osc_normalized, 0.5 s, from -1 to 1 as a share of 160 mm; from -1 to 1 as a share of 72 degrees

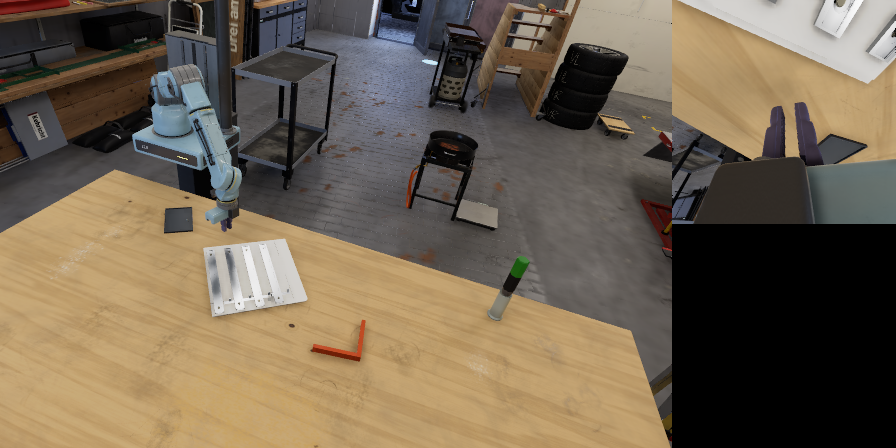R 423 477 812, -1 -1 -100, 95 -31 0, 12. Base. Camera 1415 1100 1691, -79 -19 -58, -32 94 12

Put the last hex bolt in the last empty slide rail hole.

[-0.044, -0.020, -0.006, 0.006, -0.001, 0.139, 0.68, 0.000, 0.000, 0.000]
